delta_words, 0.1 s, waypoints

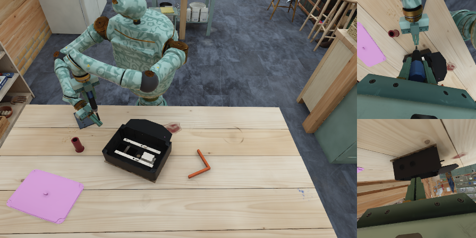R -392 950 766, 71 53 -46, 54 0 84, 2. L -383 739 753, 0 100 3, 80 -2 60, 27. Base. Camera 1083, 3 76 65, 100 -4 0

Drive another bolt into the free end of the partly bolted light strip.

R tipaway 0 open 1 L down 10 tipaway 0 close 27 B500500500
